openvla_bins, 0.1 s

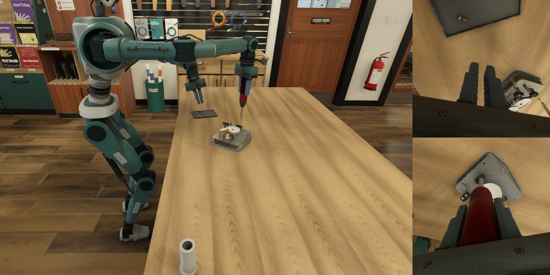R 177 -217 1105, -2 86 50, 51 44 -74, 36. L -35 -205 1346, 26 94 24, 93 -18 -31, 10. Base. Camera 605, 1 -87 -50

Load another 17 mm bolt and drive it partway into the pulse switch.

128 128 128 128 128 128 1 128 128 133 127 100 125 23 128 128 128
